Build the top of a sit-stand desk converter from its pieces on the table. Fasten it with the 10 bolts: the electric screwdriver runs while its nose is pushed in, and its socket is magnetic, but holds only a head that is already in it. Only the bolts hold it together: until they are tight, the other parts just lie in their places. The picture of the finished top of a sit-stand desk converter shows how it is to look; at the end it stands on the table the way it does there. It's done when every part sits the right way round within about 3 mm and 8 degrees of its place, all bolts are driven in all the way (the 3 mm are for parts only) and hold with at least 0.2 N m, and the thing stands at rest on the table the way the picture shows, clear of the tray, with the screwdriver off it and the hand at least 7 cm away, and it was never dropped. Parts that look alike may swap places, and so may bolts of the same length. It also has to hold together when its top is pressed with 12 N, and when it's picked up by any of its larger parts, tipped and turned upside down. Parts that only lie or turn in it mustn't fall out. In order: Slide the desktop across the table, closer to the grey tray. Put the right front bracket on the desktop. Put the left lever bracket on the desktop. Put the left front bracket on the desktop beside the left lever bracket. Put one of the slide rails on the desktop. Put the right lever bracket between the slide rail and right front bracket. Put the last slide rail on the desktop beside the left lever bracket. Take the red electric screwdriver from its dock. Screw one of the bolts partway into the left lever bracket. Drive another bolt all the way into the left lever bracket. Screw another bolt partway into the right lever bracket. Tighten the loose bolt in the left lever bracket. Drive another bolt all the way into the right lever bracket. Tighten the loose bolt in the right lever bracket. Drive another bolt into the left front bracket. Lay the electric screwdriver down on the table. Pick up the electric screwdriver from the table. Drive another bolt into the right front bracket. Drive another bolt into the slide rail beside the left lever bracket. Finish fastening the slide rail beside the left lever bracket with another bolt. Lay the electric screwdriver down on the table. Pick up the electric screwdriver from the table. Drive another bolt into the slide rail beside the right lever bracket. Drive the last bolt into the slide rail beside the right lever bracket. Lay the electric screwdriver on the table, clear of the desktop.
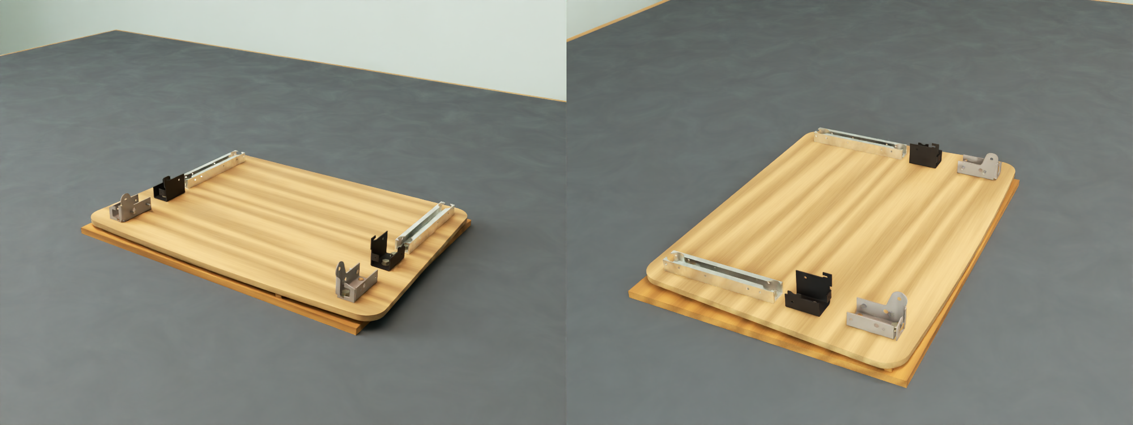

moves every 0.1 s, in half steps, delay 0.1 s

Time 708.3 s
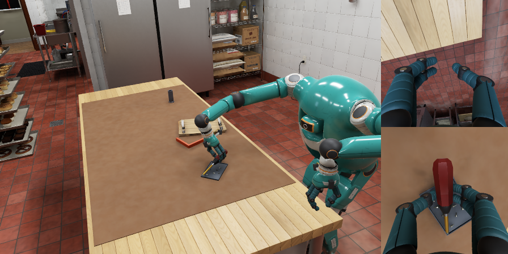C527 R521716584530595505564484425024t500479645i512520646m488521646e551659639 L606695463500600500600500507029t500524645i512478646m488477646e679626451

R516500507524490524500
R513498507521492521500
R507498504511496511500
hold
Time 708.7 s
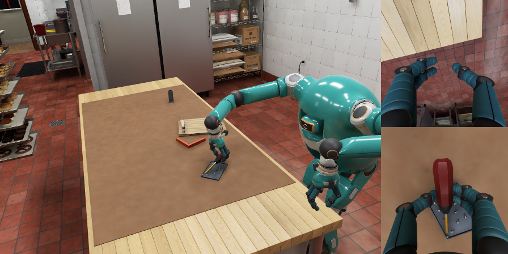C527 R523716586516597520569504428024t500479645i512521646m488521646e551657640 L606695463500600500600500507029t500524645i512478646m488477646e679626451

hold
hold
hold
hold
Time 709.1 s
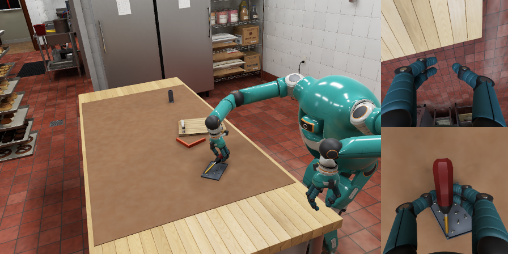C527 R523716586516597520569504428024t500479645i512521646m488521646e551657640 L606695463500600500600500507029t500524645i512478646m488477646e679626451

hold
hold
hold
hold
hold
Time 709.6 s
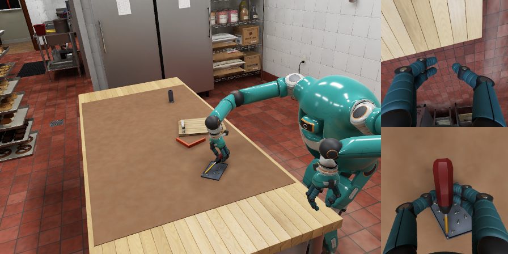C527 R523716586516597520569503428024t500479645i512521646m488521646e551657640 L606695463500600500600500507029t500524645i512478646m488477646e679626451

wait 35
R497498497
R494498494
R493500493
R491500494
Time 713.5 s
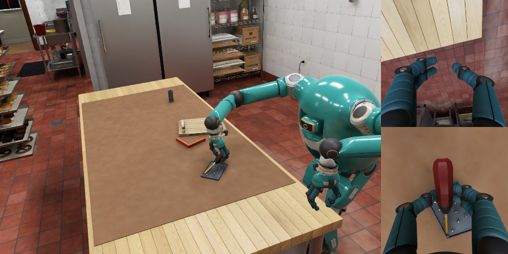C527 R522716585516597520569503428024t500479645i512521646m488521646e551657638 L606695463500600500600500507029t500524645i512478646m488477646e679626451

R490498496
R490498496
R493500496
R496500496
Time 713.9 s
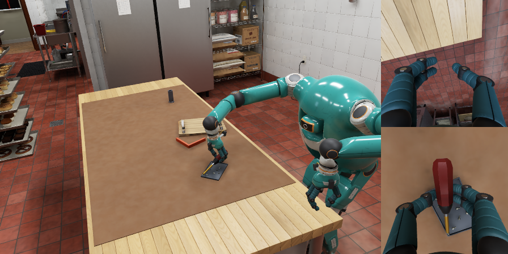C527 R520717584516597520569503428024t500479645i512520646m488521646e551657636 L606695463500600500600500507029t500524645i512478646m488477646e679626451

R499498496
R499498496
hold
R499498496
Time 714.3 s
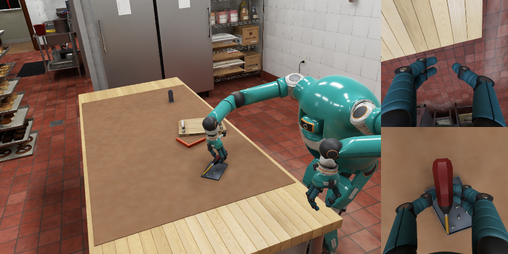C527 R520717583516597520570503428024t500479645i512520646m488521646e551657635 L606695463500600500600500507029t500524645i512478646m488477646e679626451

hold
R500498500
hold
hold
